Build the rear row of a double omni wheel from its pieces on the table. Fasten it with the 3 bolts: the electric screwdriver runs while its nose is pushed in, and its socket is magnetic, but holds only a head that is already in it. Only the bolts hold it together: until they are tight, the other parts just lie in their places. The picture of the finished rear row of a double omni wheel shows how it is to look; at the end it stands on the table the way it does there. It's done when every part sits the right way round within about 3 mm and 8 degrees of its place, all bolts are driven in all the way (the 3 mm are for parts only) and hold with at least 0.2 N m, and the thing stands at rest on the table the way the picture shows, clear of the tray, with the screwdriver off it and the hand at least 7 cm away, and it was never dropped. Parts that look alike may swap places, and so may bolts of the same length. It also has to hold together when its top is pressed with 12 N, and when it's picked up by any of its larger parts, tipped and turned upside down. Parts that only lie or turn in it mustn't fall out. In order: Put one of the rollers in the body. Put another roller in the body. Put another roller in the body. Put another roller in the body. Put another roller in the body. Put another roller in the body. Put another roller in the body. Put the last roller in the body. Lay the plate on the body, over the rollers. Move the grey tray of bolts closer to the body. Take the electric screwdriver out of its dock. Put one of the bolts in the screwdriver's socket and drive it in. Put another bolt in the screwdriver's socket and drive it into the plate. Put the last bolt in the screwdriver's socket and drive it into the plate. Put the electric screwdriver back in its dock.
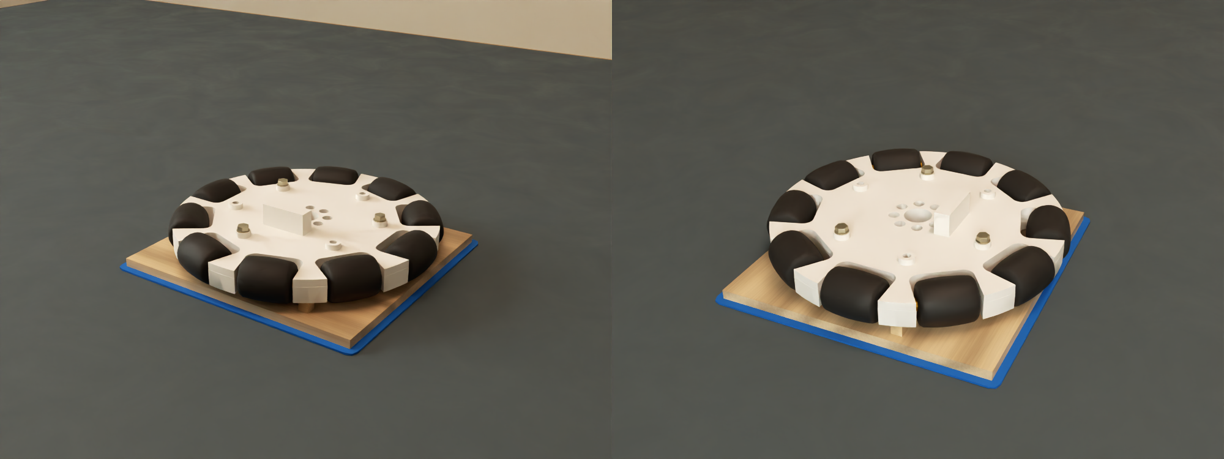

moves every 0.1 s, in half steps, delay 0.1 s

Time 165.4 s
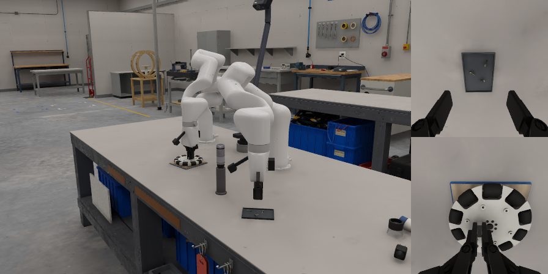C514 R477635699500600499432501573007e509516782 L544626549501600501516499599088e531540652

hold
hold
R500500498
R502500500
R502502500
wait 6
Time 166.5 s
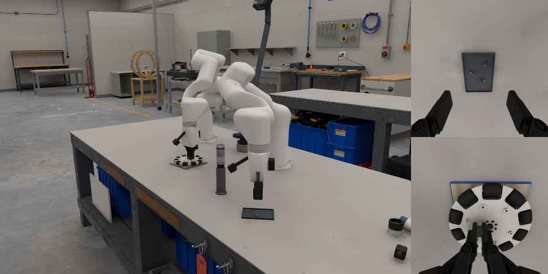C514 R477636700500600498432501573007e509516782 L544626549501600501516499599088e531540652

Re482496501
hold
hold
hold
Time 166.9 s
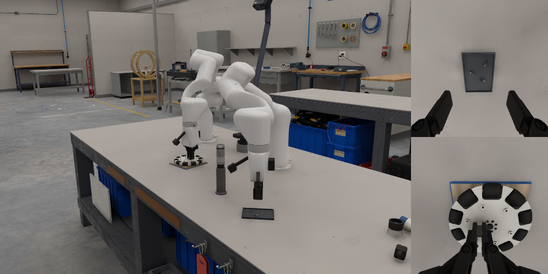C514 R477636700500600499432501573007e507516782 L544626549501600501516499599088e531540652

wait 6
R500502500
R502502502
hold
hold
hold
